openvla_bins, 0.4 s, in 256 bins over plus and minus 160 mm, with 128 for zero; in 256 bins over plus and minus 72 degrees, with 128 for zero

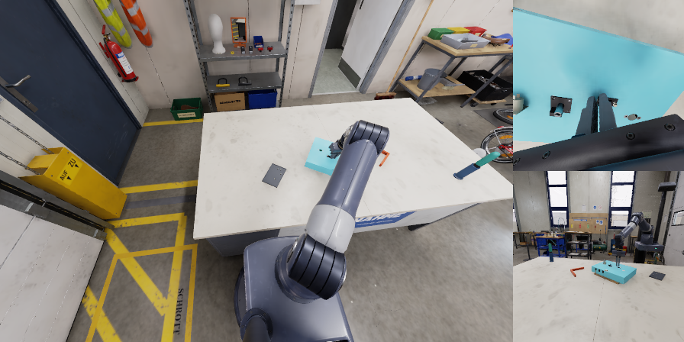R 448 -85 997, -2 39 92, -100 7 -5, 6. Base. Head -6 54. Camera 843, 0 -59 -81

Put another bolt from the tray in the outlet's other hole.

127 129 130 128 128 128 12 128 128 128 128 128
